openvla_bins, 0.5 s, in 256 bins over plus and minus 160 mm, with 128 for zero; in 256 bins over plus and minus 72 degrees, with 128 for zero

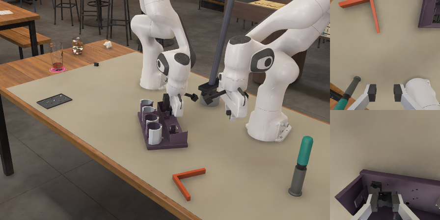R 37 -4 1805, -12 75 64, 19 65 -73, 22. L 239 16 1414, -4 89 46, -19 -46 87, 29. Camera 888, 4 -89 -46

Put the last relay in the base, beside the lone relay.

125 138 132 128 127 129 46 128 128 128 128 128 128 93
